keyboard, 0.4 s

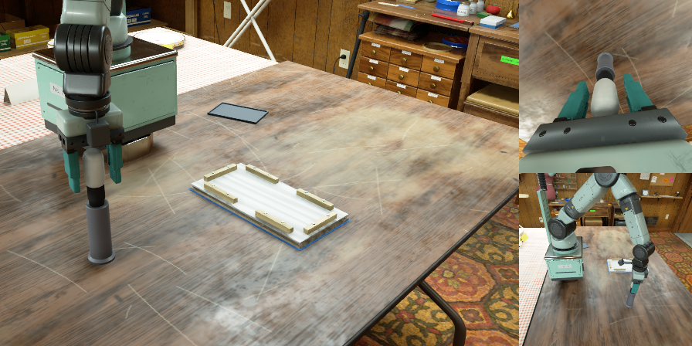R -253 496 913, 0 100 0, 84 0 54, 60. Camera 655, 2 46 89, 100 -5 0

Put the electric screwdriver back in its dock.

> d2 r57 s2
